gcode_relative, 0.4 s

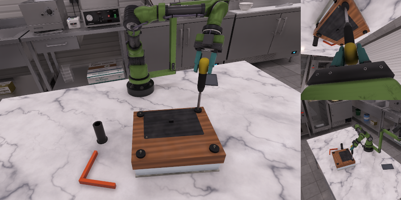R 410 178 297, 45 -38 -81, 64 77 0, 39. Camera 941 -127 592, -80 16 -58, 23 97 -5

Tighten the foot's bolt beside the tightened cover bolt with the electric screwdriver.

G91 G1 X-1.8 Y0.7 Z-0.7 A0.0 B0.0 C0.0 S28.7
